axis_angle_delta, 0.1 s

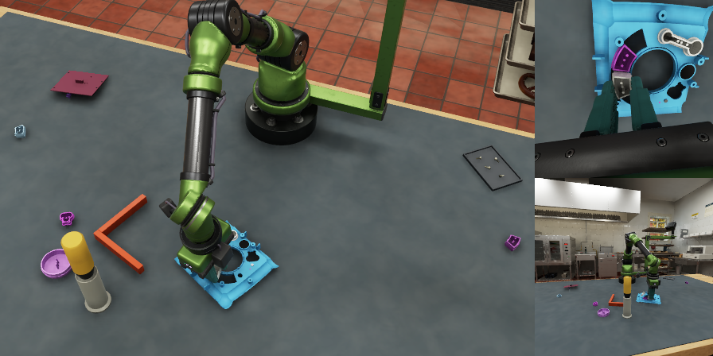R 460 33 41, -16 3 -99, -96 21 16, 20. Camera 990 333 993, -61 -23 -76, -35 94 0

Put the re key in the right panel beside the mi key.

position: 0.1 -0.1 -0.5; rotation: 0.42 -0.87 -0.26 0.2; gripper: 0.0
